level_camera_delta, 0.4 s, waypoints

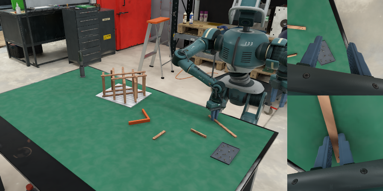R 437 808 1320, 0 100 0, -92 0 -39, 13. L 630 548 1045, 0 100 0, 28 0 -96, 46. Base. Camera 821, 0 44 90, 100 -1 0

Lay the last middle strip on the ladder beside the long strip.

R500492500500500500487 L500500500500500500500 B500500500
